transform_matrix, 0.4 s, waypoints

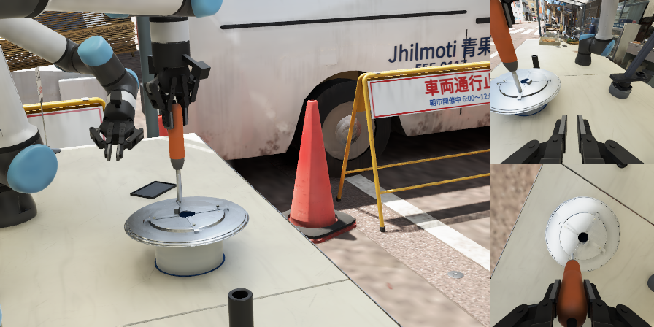R 443 61 297, 0 2 -100, -86 -51 0, 32. L 330 242 188, -24 -87 -42, -97 22 9, 14. Camera 213 -1107 557, 29 91 -30, 95 -32 -4
right matrix: 0.506 -0.863 -0.004 0.443 -0.862 -0.506 0.015 0.061 -0.015 -0.004 -1.000 0.297; gripper: 0.032
left matrix: -0.017 -0.971 -0.240 0.330 -0.431 0.223 -0.874 0.242 0.902 0.088 -0.422 0.188; gripper: 0.014

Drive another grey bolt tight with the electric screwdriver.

right matrix: 0.500 -0.866 -0.003 0.443 -0.866 -0.500 0.015 0.061 -0.015 -0.005 -1.000 0.293; gripper: 0.022
left matrix: -0.017 -0.971 -0.239 0.330 -0.429 0.223 -0.875 0.242 0.903 0.088 -0.421 0.188
